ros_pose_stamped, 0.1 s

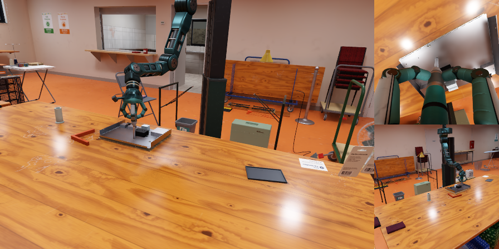R 351 363 116, -1 -1 -100, 5 -100 1, 24, tips 0 -21 135, 17 10 134, -18 10 134. Base. Camera 231 1474 494, -12 -93 -34, -99 11 5
pose: {position: {x: 0.3514, y: 0.3635, z: 0.1163}, orientation: {x: 1.000, y: 0.027, z: -0.004, w: 0.003}}
gripper: {position: 0.0245}
thumb: {thumb_x: 0.0000, thumb_y: -0.0213, thumb_z: 0.1347}
index: {index_x: 0.0170, index_y: 0.0098, index_z: 0.1341}
middle: {middle_x: -0.0179, middle_y: 0.0104, middle_z: 0.1336}
base: {forward: 0.0000, left: 0.0000, turn_left: 0.000}

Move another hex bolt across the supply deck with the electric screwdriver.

pose: {position: {x: 0.3508, y: 0.3640, z: 0.1163}, orientation: {x: 0.992, y: 0.122, z: -0.010, w: 0.003}}
gripper: {position: 0.0089}
thumb: {thumb_x: 0.0000, thumb_y: -0.0108, thumb_z: 0.1278}
index: {index_x: 0.0069, index_y: 0.0147, index_z: 0.1312}
middle: {middle_x: -0.0015, middle_y: -0.0076, middle_z: 0.1136}
base: {forward: 0.0002, left: 0.0000, turn_left: 0.000}
